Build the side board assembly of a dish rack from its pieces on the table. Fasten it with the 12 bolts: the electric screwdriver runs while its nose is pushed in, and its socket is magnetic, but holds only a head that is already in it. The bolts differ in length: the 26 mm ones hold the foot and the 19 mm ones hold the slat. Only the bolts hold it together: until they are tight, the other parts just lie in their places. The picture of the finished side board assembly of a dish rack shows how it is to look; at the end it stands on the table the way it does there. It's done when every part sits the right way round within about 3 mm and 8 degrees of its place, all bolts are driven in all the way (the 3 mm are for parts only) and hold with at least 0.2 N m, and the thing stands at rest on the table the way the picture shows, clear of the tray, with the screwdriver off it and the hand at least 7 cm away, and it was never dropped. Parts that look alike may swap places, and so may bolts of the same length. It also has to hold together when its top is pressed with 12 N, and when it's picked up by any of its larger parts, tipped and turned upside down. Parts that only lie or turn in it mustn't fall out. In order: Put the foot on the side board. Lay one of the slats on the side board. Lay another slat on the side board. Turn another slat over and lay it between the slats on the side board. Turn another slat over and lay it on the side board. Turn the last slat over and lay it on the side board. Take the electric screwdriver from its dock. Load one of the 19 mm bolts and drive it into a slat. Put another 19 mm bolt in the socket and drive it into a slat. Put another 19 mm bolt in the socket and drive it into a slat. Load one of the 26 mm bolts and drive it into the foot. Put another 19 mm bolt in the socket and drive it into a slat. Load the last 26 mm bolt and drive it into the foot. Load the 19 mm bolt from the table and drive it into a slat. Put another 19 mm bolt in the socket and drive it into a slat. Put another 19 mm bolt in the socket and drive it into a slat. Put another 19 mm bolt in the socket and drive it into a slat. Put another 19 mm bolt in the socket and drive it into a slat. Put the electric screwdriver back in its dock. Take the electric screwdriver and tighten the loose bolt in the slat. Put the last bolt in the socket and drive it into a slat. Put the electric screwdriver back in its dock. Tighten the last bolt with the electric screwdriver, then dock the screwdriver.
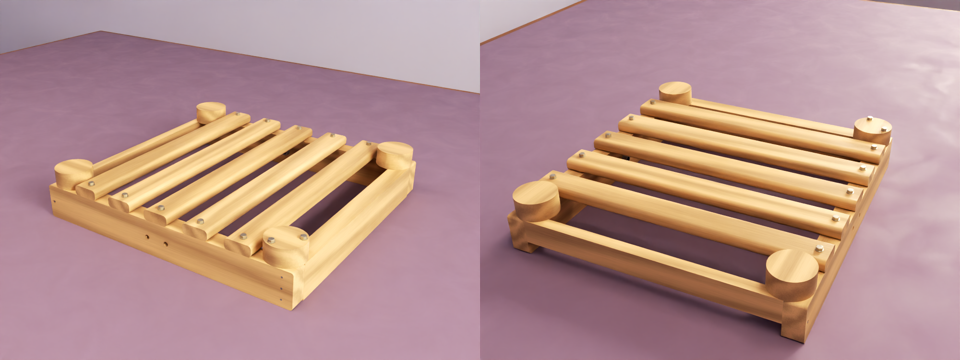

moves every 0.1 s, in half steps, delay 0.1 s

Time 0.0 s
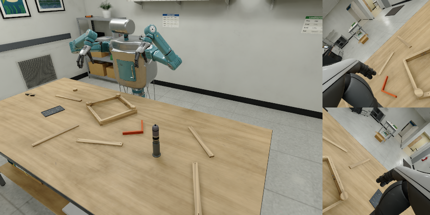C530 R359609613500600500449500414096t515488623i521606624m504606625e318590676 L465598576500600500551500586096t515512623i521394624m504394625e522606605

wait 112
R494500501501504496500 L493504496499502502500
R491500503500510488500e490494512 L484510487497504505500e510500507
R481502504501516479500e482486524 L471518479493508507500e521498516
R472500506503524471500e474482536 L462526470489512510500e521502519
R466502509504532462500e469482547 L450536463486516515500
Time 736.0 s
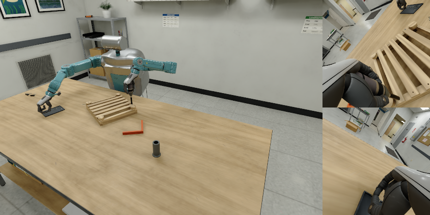C530 R279688568502598481423489436000t518539606i519552607m507545563e293637666 L441652580507600503568492573025t519474624i523433624m506434623e517623625

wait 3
Ri501496498
hold
hold
R500498500 L500496500
R502496501500498500500 L500490500
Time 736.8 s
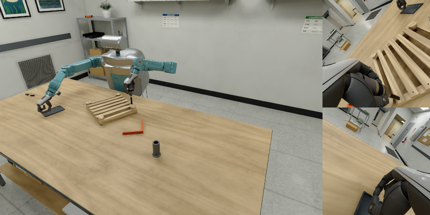C530 R279688568502598481423490436000t518539606i520552607m507545563e293637666 L441652580507600503568492573025t519474624i523433624m506434623e517623625

R502492504499496502500e491490506 L499480502
R505488508498492503500 L499470502e497484498
R510488511498488503500 L498464499
R511486517498484503500 L497458501
R513488520497478505500 L498462499
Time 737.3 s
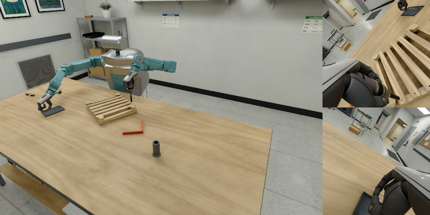C530 R280685569501598480427487432000t518539606i520552607m507545563e291635669 L441647580507600503568493573025t519474624i523433624m506434623e516620625

R515484522496472507500 L501464498
R519480526495468508500 L500468500
R522478531493466510500 L500480500
R525478535493462510500 L500490500
R528476537492456512500
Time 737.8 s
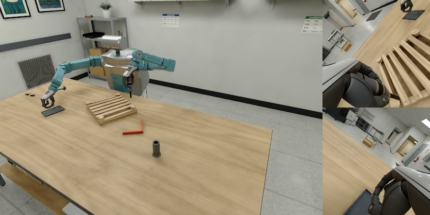C530 R285681575499597476448479417000t518539606i520552607m507545563e283634679 L441639580507600503568492573025t519474624i523433624m506434623e514618623

R532476542493450514500
R533478548492446516500
R535478552492442519500e477484561
R539478554491440521500 Le502498501
R542480553491440521500
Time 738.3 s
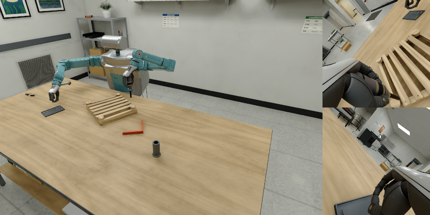C530 R293674587498595468494468405000t518539606i520552607m507545563e276631695 L441638580507600503568492573025t519474624i523433624m506434623e514618623

R542480556490440522500
R540486555492440523500 L496500502
R539488554492440526500 L489496502502500501500
R540486555492440526500i500496497 L480492506503500502500
R542488556494440527500t501503499 L467490510508502503500
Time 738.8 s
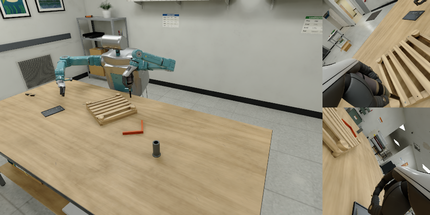C530 R304670601497591459551466421000t518539606i520552607m507545563e274629708 L440638580507600504568492573025t519474624i523433624m506434623e514617623

R542490556493440529500 L454490513511502505500
R544492557494442532500 L441486514513502506500
R544492557494444532500 L427484517514504507500e453476469
R542494553495446530500 L413482520518504509500
R536496550494452527500 L406484522520504510500
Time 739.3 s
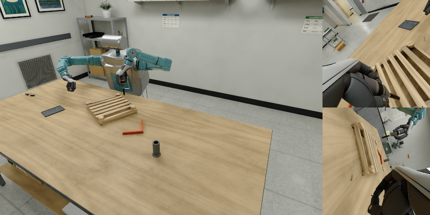C530 R315666616495587450590482461000t518539606i519552607m507545563e273629715 L426635584503599514570488570025t519474624i523433624m506434623e505613616

R531498547495456526500 L402488522520504510500e431482467
R528496542496460524500e499500502 L400488521520504510500
R525494538496464521500 L401488524520504510500e427486473
R522500531497470519500e498502496 L402496522520504510500
R523494527496474517500 L403492525518504512500e431490481
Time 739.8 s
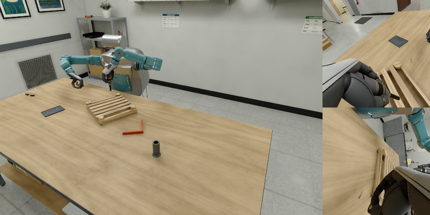C530 R323666628496583444600504499000t518539606i519552607m507545563e273628716 L400633590496594533574481564025t519474624i523433624m506434623e486609607

R518502524498478513500e499502494 L403502525518502512500
R512498515498482511500t500503499 L401496524518502512500
R512496518498486511500 L404496530518504512500
R510502511500490507500 L401506524518504512500
R505502503499492504500 L400508518518502512500
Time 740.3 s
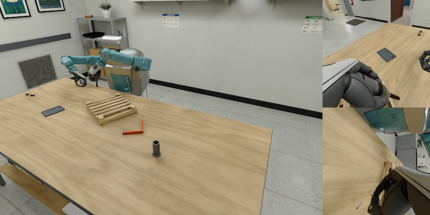C530 R328665634497581441597517518000t518539606i519552607m507545563e273627716 L374631598488586549578478558025t519474624i523433624m506434623e466608603

Ri501495497 L405506524518502512500
R501498503 L411508526517502511500
L421514525514502512500
L431516524511502509500
Rm500501500 L446516524510502507500e460512507
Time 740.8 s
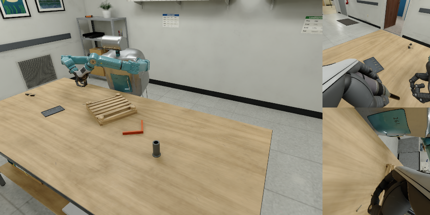C530 R328665634497581441596519521000t518539606i519552607m507544563e273627715 L349634605481576563582477552025t519474624i523433624m506434623e446614603

L460516521507500504500
L474516514502500504500
L485510512501500503500
L492506509
L496504507
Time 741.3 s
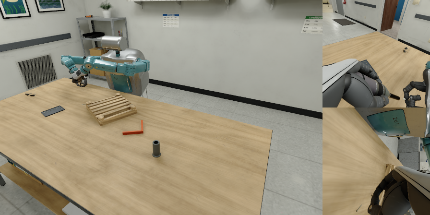C530 R328665634497580441596519521000t518539606i519552608m507545563e273628715 L339638610479571567584477550025t519474624i523433624m506434623e438618604

hold
hold
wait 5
Rt499503499 Lt502469488
hold
hold
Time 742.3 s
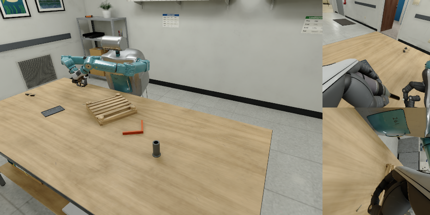C530 R328665634497581441596519521000t518539606i519552608m507545563e273628715 L338639611479571567583477550025t519474624i523433624m506434623e438618604

hold
hold
hold
hold
hold
Rt500503499
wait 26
Ri501495496
hold
L501500503
L498502506
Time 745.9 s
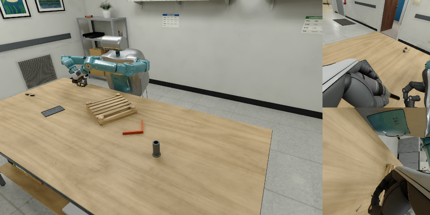C530 R328665634497581441596519521000t517539606i519552608m507545563e273628715 L338639611479571567583477550025t519474624i523433624m506434623e438618604

L498504511
L495506516
L495510516
L496510514
L496510509
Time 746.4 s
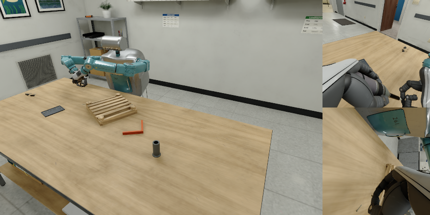C530 R328665634497581441596519521000t517539606i519552608m507545563e273628715 L337641614479571567583477550025t519474624i523433624m506434623e438618604

R500498500 L497508508
L498506506
L499502504
L498500503
hold
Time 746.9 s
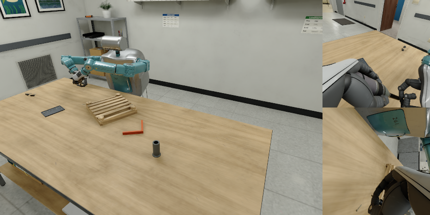C530 R328665634497581441596519521000t517539606i519552608m507545563e273628715 L336643616479571567583477550025t519474624i523433624m506434623e438619604

hold
hold
hold
hold
hold
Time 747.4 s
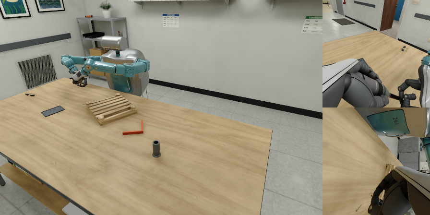C530 R328665634497581441596519521000t518539606i519552607m507545563e273628715 L336643616479571567583477550025t519474624i523433624m506434623e438619604

hold
hold
L500500500494514513500
L501500503487532530500
L499500502484544540500
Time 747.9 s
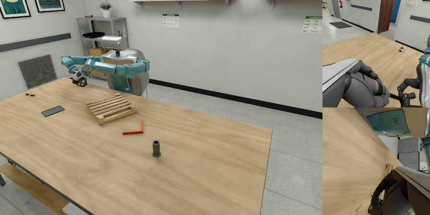C530 R328665634497580441596519521000t518539606i519552607m507545563e273628715 L336643616479572566588484545025t519474624i523433624m506434623e438621604

L497498501480548542500
L496498502480548542500
L501500503480548542500e480544508
L503500502486534532500
R500502500t501505497i501497499 L504498501
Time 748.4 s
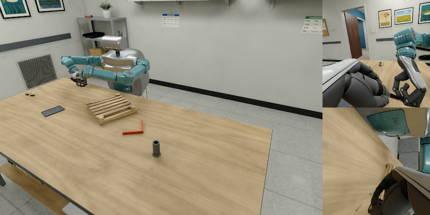C530 R328664634497580441596519521000t517539606i520550606m507545563e273628715 L336643616479575562597524504025t519474624i523433624m506434623e435635604

L503498499505490489500
L501502498514468468500
Ri500497499 L500502500519456460500
L498500499520452458500
L496500499518452457500e508436503
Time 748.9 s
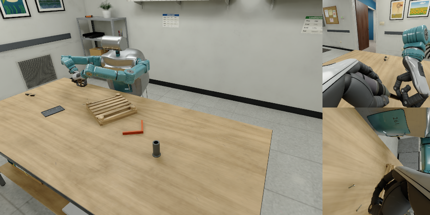C530 R328665634497580441596519521000t518540606i520550607m507545563e273628715 L336644617480573565597505525025t519474624i523433624m506434623e437631603

L497498501518452457500
L500496500518452457500
L502498501518452457500
L502500501518452457500
L503500499518452457500
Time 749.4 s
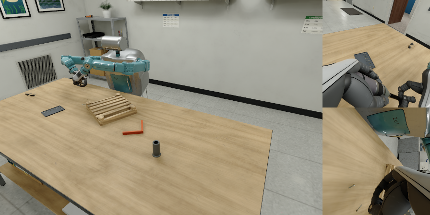C530 R328665634497581441596519521000t518540606i520550607m507545563e273628715 L336644617479570569571463560025t519473624i523433624m506434623e436616605

L502500501518452457500
L503500499518452457500e460462531
L501500498513466470500
L498498499
L500498500496512509500
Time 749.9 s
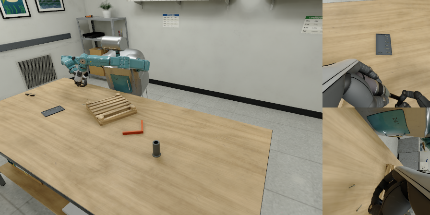C530 R328665634497581441596519521000t518540606i520550607m507545563e273628715 L336644617475567570529436571025t519473624i523433624m506434623e428607612

L499498502486534529500
L499498502481544540500
L499496502480548545500
L499498502482548543500e534540477
L500500500480546542500
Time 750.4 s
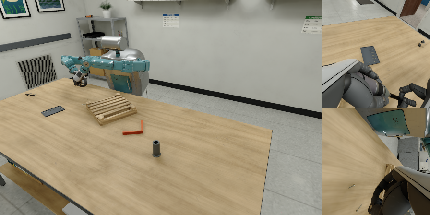C530 R328665634497581441596519521000t518540606i520550607m507545563e273628715 L336644617478569569567460562025t519473624i523433624m506434623e434613607

L501494498486532532500
L503492492496514514500
L504488491
L505488492
L507484490
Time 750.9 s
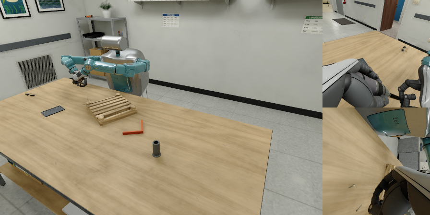C530 R328665634497581441596519521000t518540606i520550607m507545563e273628715 L336642616479571567583477550025t519473624i523433624m506434623e438619604

L506482487
L507482483
L506484480
L504490483
hold
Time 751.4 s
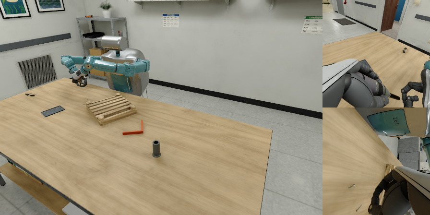C530 R328665634497581441596519521000t518540606i520550607m507545563e273628715 L338639611479571567583477550025t519473624i523433624m506434623e438618604

hold
L500498500
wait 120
R501498503 L501496498
R501494506 L503494495
R497490512503502499500i500498499m500499501 L509490489496502499500
R490488522506502499500t500502499i499500500m500499505 L519486486493502500500
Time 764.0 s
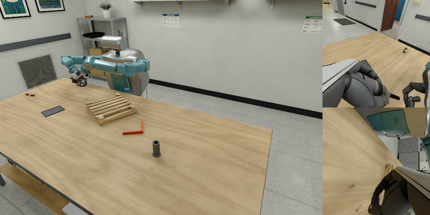C530 R328664634497580441596519521000t518540606i520550607m507545563e273628716 L338638611479571567583477550025t519473624i523433624m506434623e438618604

R479490536513504499500t500497500i499506501m499499508 L532480480488502500500
R467494547522506495500t500499501i499505501m499499509 L547476476485504497500
R456502557530510494500t500496501i499507501 L559476472479506496500t501470489e545474496
R447510563538512494500 L570478467473508497500
R442518567543514492500t500497500m500500502 L580480462469508496500
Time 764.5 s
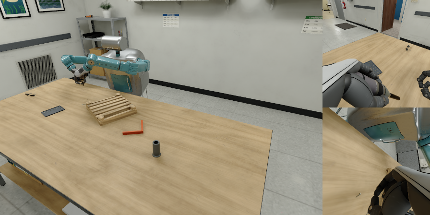C530 R321663645497589454597513519000t518538606i519556608m506543573e273628723 L348634605482579559585482550025t519474624i523433624m506434623e446614603

R437526567545516494500 L588484460467508495500e570480498
R437532567545516496500 L591488459467510493500m500517490
R442536567545516496500 L590492461467512493500
R447538559543516497500 L590498461467512493500e573494505
R454536549539514499500e500510507 L592500462467510493500
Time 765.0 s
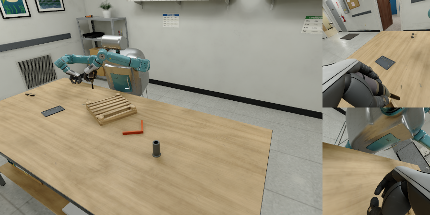C530 R306670664499600491600502508001t518535606i518559608m506543574e274630732 L371631593490594534588493547025t519474624i523433624m506434623e464610603

R464530536531510501500 L587502466469510492500
R477518528521506501500 L578500472471510493500
R486514517512504500500 L565512473477508492500
L554510473481506492500
R497500501502500501500 L540506483486506496500
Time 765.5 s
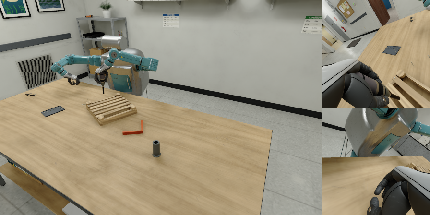C530 R298677674501599515600500499001t518535606i518559608m506543574e274631733 L393633583497600507592500540025t519474624i523433624m506434623e482610606

L525504490489504498500
L512504493
L505500496
hold
hold
